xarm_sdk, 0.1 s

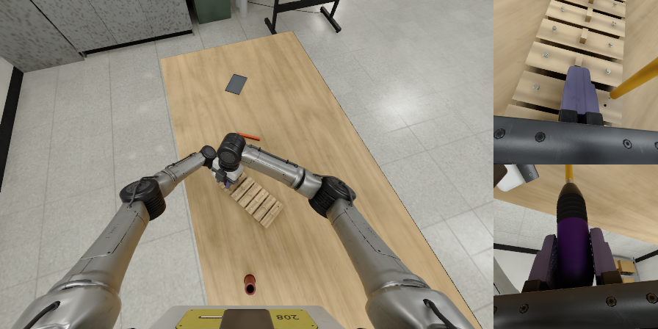R 400 80 983, -29 21 -93, -56 -83 -1, 32. L 449 55 823, -52 -74 -43, -81 58 0, 0. Base. Head 0 69. Camera 216 0 1614, 37 0 -93, 0 -100 0
right.set_servo_cartesian([400.0, 80.4, 983.4, -179.5, 21.1, -34.1])
right.set_gripper_position(285)
left.set_servo_cartesian([449.0, 54.6, 822.6, -179.9, -64.7, -125.5])
left.set_gripper_position(0)
base.move(0.0, 0.0, 0.0)
head.move(0.0, 68.5)

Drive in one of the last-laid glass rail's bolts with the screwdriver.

right.set_servo_cartesian([395.0, 77.4, 985.4, -179.9, 21.2, -34.2])
right.set_gripper_position(4)
left.set_servo_cartesian([449.1, 54.6, 821.7, -180.1, -64.6, -125.3])
base.move(-0.1, -0.1, 0.0)
